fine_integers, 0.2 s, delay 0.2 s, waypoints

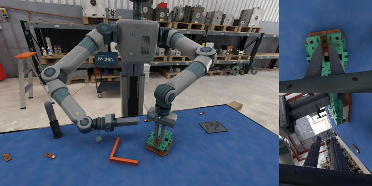R 535 -115 108, 0 100 -9, -50 -8 -86, 24. L 640 -22 62, -1 0 -100, -69 -72 1, 16. Base. Camera 1069 -253 551, -86 24 -44, 25 97 4
53503,-11480,10764,-16196,4306,3994,2416,63978,-2232,6181,29162,-11659,-177,1625,0,0,0

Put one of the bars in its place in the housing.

53486,-11457,10761,-16225,4291,3979,2416,64099,-2234,5869,29175,-11834,-115,895,-18,19,7
